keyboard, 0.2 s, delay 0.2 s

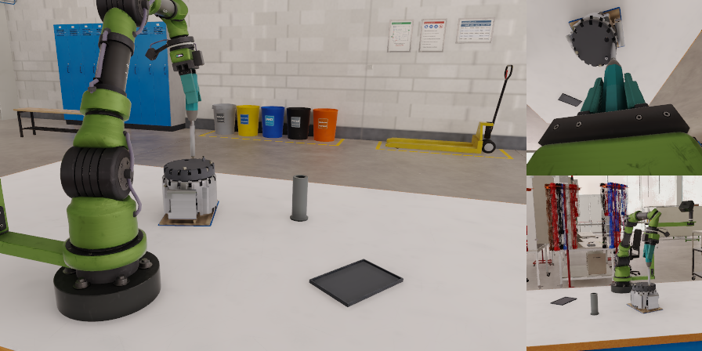R -183 83 1081, 20 98 -3, 4 2 100, 36. Camera 383, 0 26 97, 100 -1 0

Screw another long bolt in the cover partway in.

> x36
